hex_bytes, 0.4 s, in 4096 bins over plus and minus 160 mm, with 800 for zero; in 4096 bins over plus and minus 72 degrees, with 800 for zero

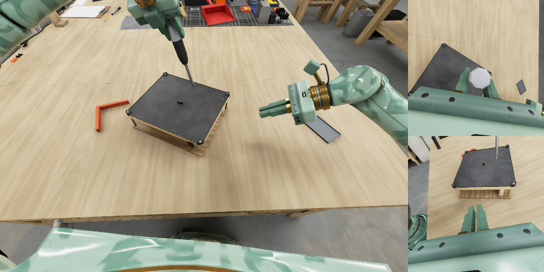R 180 356 318, -80 57 15, 17 -1 98, 6. L -82 214 484, 29 85 45, 96 -25 -14, 28. Base. Camera 1275, 0 84 55, 100 0 0

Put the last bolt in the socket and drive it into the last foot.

800800800800800800ED2B245139108E0806860FFF800800800
